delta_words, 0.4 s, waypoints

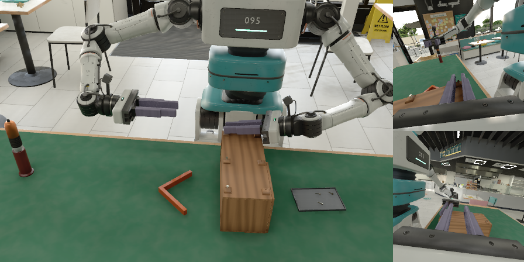R -62 546 900, 100 0 -10, -10 0 -100, 34. L 113 649 955, -94 22 26, 28 2 96, 17. Base. Camera 813, 1 57 82, 100 -1 0

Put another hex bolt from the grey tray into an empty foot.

R right 0 tipaway 0 L right 23 up 31 near 10 tipaway 8 ccw 2 tipright 7 open 13 B500500500
